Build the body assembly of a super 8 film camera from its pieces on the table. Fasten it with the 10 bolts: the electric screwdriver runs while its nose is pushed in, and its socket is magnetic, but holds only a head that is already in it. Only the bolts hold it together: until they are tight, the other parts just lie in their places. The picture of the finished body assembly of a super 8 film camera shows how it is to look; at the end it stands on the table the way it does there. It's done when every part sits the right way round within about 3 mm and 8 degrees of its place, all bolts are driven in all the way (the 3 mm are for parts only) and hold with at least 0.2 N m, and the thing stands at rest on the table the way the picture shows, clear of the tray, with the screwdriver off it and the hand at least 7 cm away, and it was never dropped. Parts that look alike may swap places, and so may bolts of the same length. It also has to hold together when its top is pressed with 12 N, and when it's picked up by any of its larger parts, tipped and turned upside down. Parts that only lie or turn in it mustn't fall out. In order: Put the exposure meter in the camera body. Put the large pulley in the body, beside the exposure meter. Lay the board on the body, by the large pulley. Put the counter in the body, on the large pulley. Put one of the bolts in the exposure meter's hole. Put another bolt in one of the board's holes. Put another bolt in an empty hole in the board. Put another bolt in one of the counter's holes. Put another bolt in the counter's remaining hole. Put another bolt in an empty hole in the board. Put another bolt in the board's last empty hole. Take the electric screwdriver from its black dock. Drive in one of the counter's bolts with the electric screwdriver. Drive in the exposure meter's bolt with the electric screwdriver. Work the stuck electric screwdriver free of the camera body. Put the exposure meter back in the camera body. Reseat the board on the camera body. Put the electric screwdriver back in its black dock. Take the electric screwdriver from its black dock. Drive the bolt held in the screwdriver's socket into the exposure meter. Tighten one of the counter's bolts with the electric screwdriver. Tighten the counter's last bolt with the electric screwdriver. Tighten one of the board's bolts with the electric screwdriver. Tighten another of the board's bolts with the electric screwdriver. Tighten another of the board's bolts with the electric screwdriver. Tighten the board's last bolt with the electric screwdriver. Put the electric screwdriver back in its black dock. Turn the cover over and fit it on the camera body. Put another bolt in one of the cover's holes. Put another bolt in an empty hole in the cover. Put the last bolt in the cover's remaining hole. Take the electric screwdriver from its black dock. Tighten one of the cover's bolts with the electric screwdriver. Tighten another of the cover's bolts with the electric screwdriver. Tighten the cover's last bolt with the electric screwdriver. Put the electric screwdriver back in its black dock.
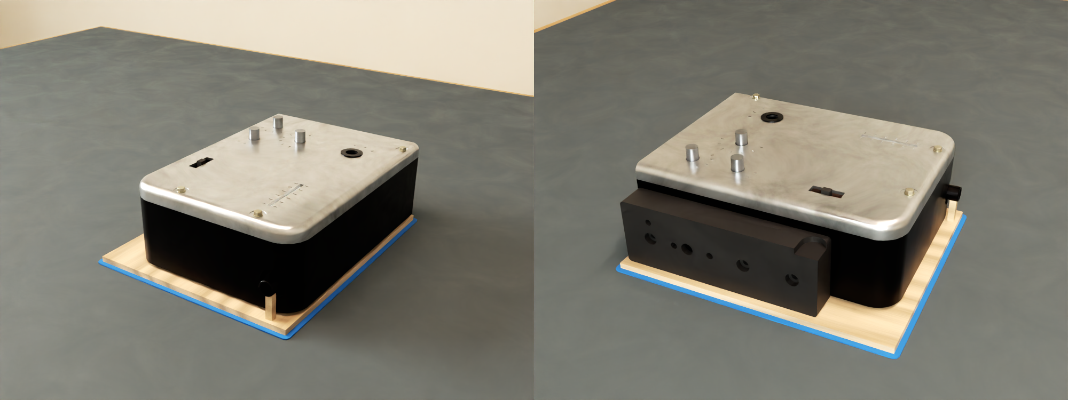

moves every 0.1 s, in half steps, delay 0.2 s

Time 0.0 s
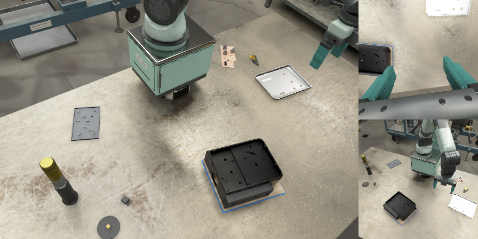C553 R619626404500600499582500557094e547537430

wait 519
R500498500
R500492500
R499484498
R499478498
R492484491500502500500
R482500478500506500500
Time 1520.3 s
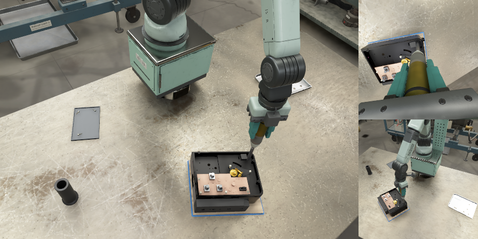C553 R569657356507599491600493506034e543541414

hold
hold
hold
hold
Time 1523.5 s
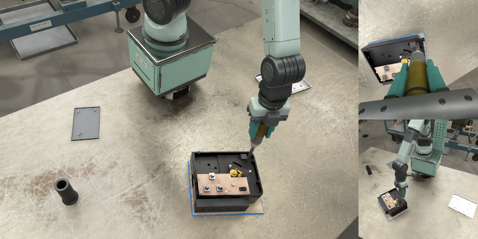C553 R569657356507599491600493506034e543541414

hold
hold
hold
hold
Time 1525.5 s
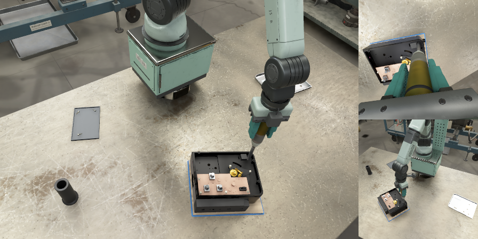C553 R570657356504600493600496506040e545542414

R498482501
R499482503
R498486501
R498494501
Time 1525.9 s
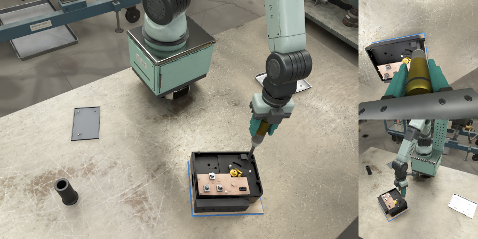C553 R569653356504600493600496506040e543540416

hold
R500500500
hold
hold
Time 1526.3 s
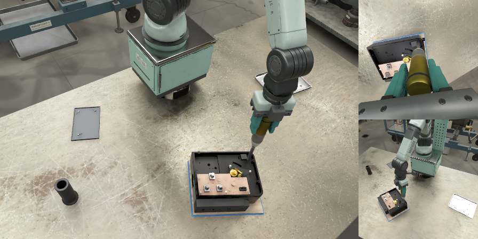C553 R569652357505600493600496506040e543539416

hold
hold
hold
hold
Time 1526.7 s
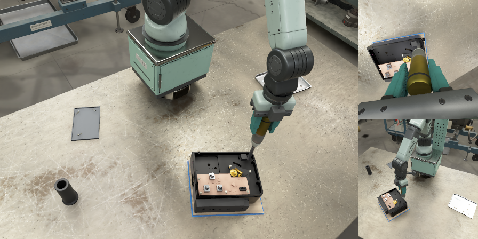C553 R569652356504600493600496506040e543539416

hold
hold
hold
hold
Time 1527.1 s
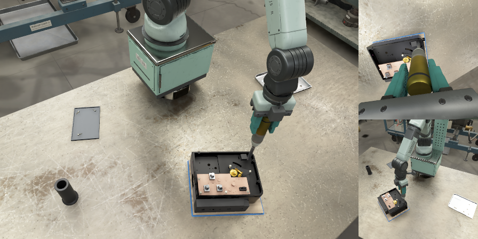C553 R569652356504600493600496506040e543539416

hold
hold
hold
hold
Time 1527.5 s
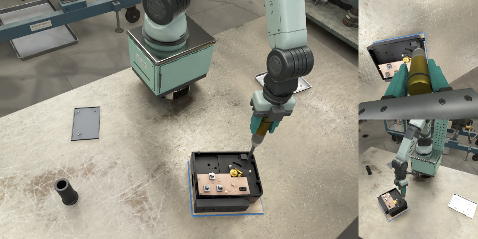C553 R569652356504600493600496506040e543539416

hold
hold
hold
hold
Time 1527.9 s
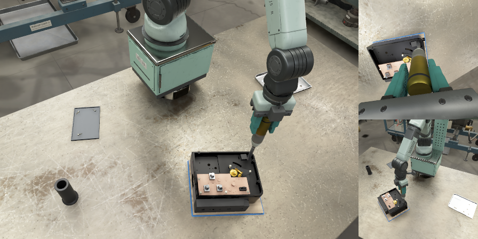C553 R569652356504600493600496506040e543539416

hold
hold
hold
hold
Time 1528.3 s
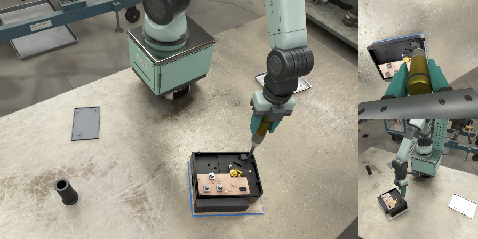C553 R569652356504600493600496506040e543539416

hold
hold
hold
hold
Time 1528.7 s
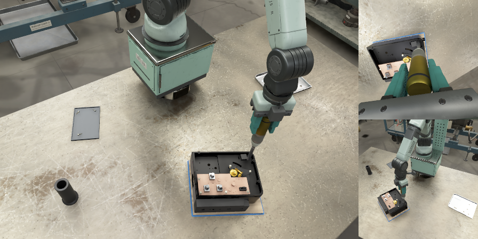C553 R569652356504600493600496506040e543539416

hold
hold
hold
hold
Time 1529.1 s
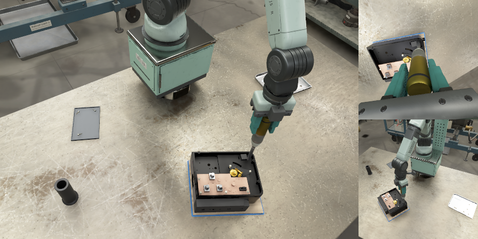C553 R569652356504600493600496506040e543539416

hold
hold
hold
hold
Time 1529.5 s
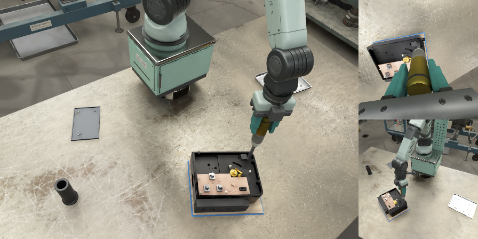C553 R569652356504600493600496506040e543539416

hold
hold
hold
hold
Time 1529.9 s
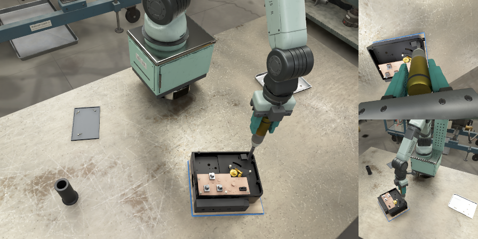C553 R569652356504600493600496506040e543539416

hold
hold
hold
hold
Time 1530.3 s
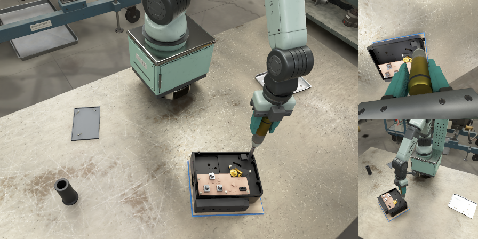C553 R569652356504600493600496506040e543539416

hold
hold
hold
hold
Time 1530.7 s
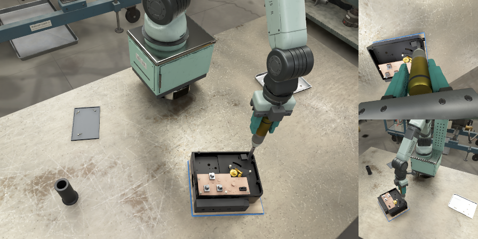C553 R569652356504600493600496506040e543539416

hold
hold
hold
hold
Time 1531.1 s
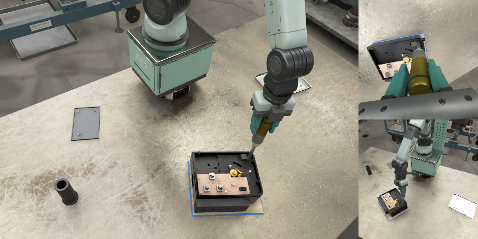C553 R569652356504600493600496506040e543539416

hold
hold
hold
hold
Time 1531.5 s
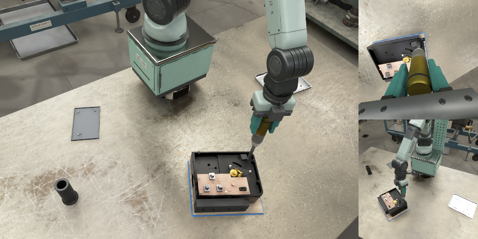C553 R569652356504600493600496506040e543539416

hold
hold
hold
hold
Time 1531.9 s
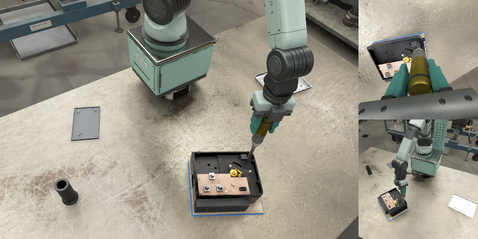C553 R569652356504600493600496506040e543539416

hold
hold
hold
hold
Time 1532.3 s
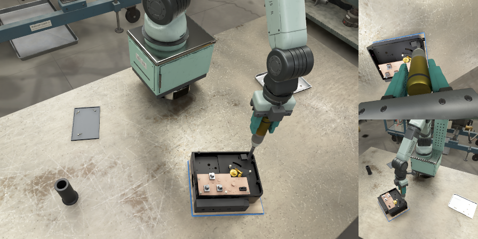C553 R569652356504600493600496506040e543539416

hold
hold
hold
hold
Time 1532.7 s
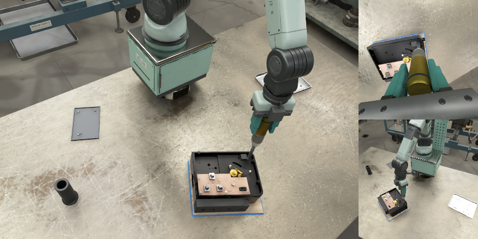C553 R569652356504600493600496506040e543539416

hold
hold
hold
hold
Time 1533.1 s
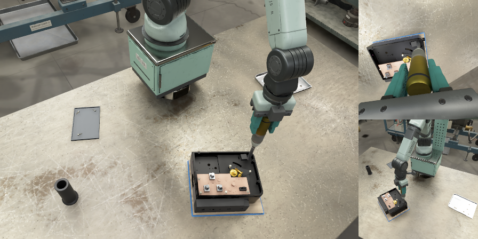C553 R569652356504600493600496506040e543539416

hold
hold
hold
hold
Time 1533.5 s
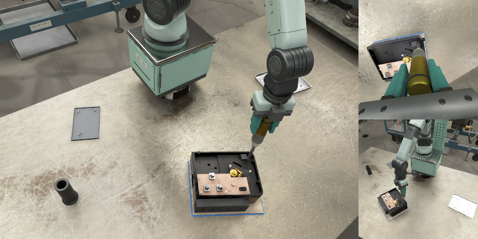C553 R569652356504600493600496506040e543539416

hold
hold
hold
hold
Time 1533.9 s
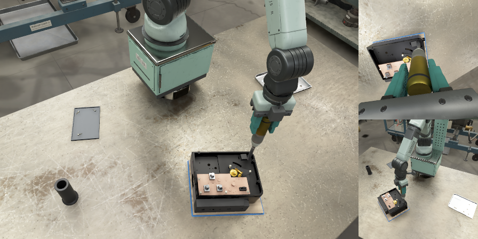C553 R569652356504600493600496506040e543539416

hold
hold
hold
hold
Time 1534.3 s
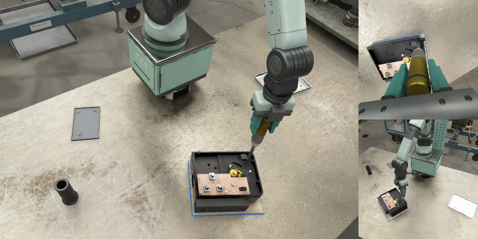C553 R569652356504600493600496506040e543539416

hold
hold
hold
hold
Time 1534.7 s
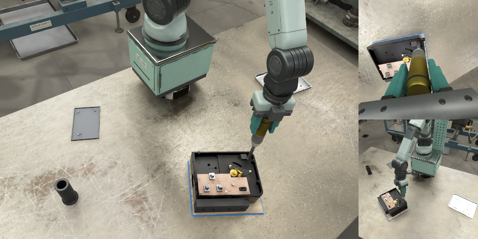C553 R569652356504600493600496506040e543539416

hold
hold
hold
hold
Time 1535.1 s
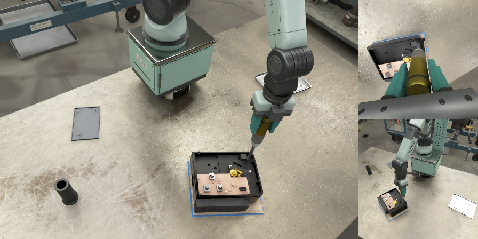C553 R569652356504600493600496506040e543539416

hold
hold
hold
hold
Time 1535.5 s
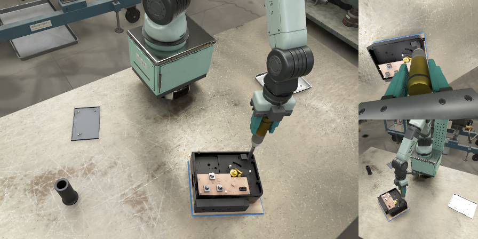C553 R569652356504600493600496506040e543539416

hold
hold
hold
hold
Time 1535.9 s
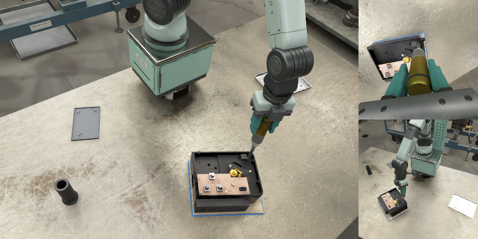C553 R569652356504600493600496506040e543539416

hold
hold
hold
hold
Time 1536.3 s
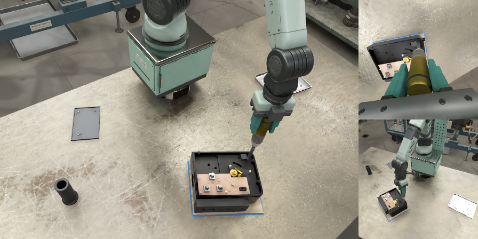C553 R569652356504600493600496506040e543539416

hold
hold
hold
hold
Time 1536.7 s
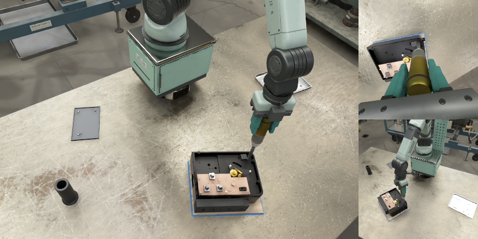C553 R569652356504600493600496506040e543539416

hold
hold
hold
hold
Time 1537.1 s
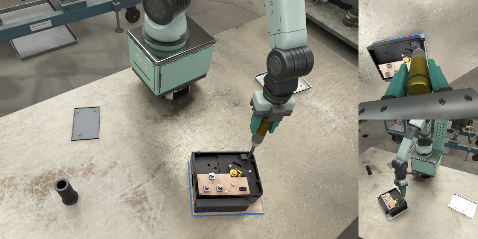C553 R569652356504600493600496506040e543539416

hold
hold
hold
hold
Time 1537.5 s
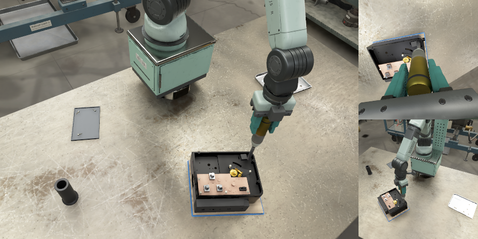C553 R569652356504600493600496506040e543539416

hold
hold
hold
hold
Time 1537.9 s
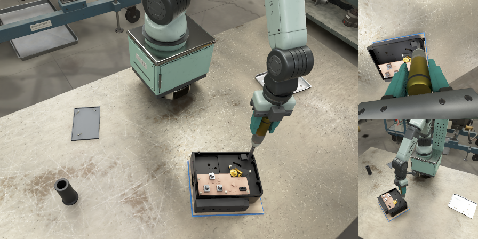C553 R569652356504600493600496506040e543539416

hold
hold
hold
hold
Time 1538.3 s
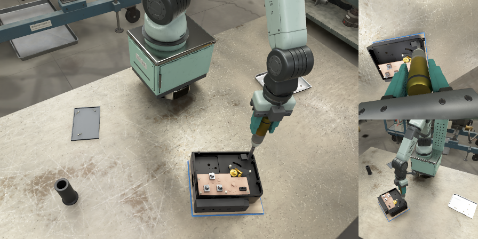C553 R569652356504600493600496506040e543539416

hold
hold
hold
hold
